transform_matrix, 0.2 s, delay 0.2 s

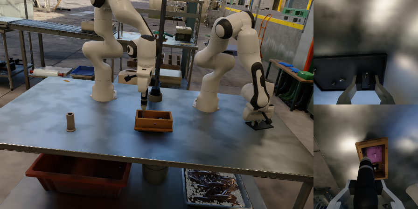R 453 -42 985, 0 1 -100, -100 8 1, 34. L 263 637 780, -4 0 -100, 37 -93 -2, 13. Camera 1668 50 1460, -91 -2 -40, -6 99 9
right matrix: -0.078 -0.997 -0.004 0.453 -0.997 0.078 0.012 -0.042 -0.011 0.005 -1.000 0.985; gripper: 0.034
left matrix: 0.929 0.368 -0.042 0.263 0.369 -0.929 0.003 0.637 -0.038 -0.018 -0.999 0.780; gripper: 0.013

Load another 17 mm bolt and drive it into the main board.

right matrix: -0.078 -0.997 -0.002 0.453 -0.997 0.078 0.008 -0.042 -0.008 0.003 -1.000 0.980; gripper: 0.024
